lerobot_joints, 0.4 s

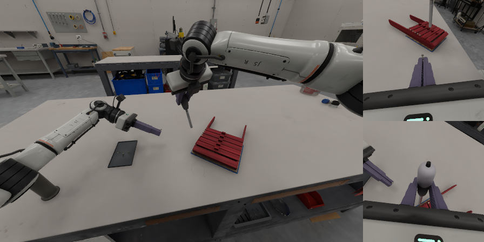R joints 110 14 -90 82 -104 76 42, 616 14 233, 61 14 -78, 43 -89 17, 29. L joints 63 36 -51 59 -59 81 -56, 582 127 85, 0 -89 -45, -93 -17 34, 2. Torso joints 223. Base. Camera 158 3 449, 82 3 -57, 4 -100 0
{"right_j1.pos": 109.9, "right_j2.pos": 13.6, "right_j3.pos": -89.9, "right_j4.pos": 82.0, "right_j5.pos": -103.8, "right_j6.pos": 75.9, "right_j7.pos": 42.3, "right_grip.pos": 23, "left_j1.pos": 62.9, "left_j2.pos": 36.0, "left_j3.pos": -51.1, "left_j4.pos": 58.9, "left_j5.pos": -58.6, "left_j6.pos": 81.0, "left_j7.pos": -56.0, "left_grip.pos": 1, "t1.pos": 222.6, "forward.pos": 0.0, "left.pos": 0.0, "turn_left.pos": 0.0}

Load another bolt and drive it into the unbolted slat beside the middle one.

{"right_j1.pos": 112.8, "right_j2.pos": 1.9, "right_j3.pos": -95.0, "right_j4.pos": 82.9, "right_j5.pos": -119.3, "right_j6.pos": 85.9, "right_j7.pos": 84.6, "right_grip.pos": 15, "left_j1.pos": 58.5, "left_j2.pos": 26.9, "left_j3.pos": -44.3, "left_j4.pos": 48.4, "left_j5.pos": -53.5, "left_j6.pos": 80.9, "left_j7.pos": -83.4, "left_grip.pos": 0, "t1.pos": 222.7, "forward.pos": 0.0, "left.pos": 0.1, "turn_left.pos": 0.0}
